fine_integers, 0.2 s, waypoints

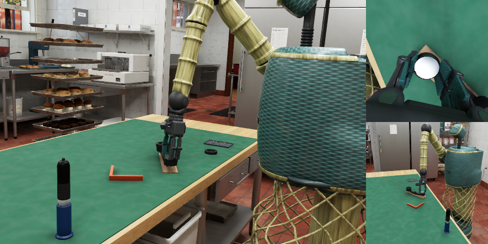R 549 -60 79, 9 8 -99, 66 -75 0, 47. Base. Camera 323 1434 523, 12 -97 -20, -99 -13 5
54919,-6004,7913,-28944,-11001,-1731,4670,0,0,0

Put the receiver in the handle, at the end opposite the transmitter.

54932,-6021,7695,-28981,-11018,-1707,3771,3,1,6
